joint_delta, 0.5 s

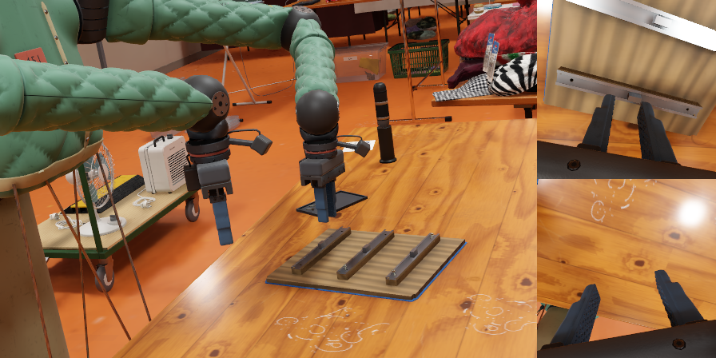R joints 95 54 -112 127 -99 74 43, 599 -213 202, 0 0 -100, 50 -87 0, 60. L joints 70 47 -94 115 72 -77 64, 638 151 89, -3 -5 -100, -11 -99 6, 26. Torso joints 754. Camera 1191 -1273 635, -41 87 -29, 91 38 -15

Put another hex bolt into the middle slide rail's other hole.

R498499499499497498500500 L485574505461695420394500 T503
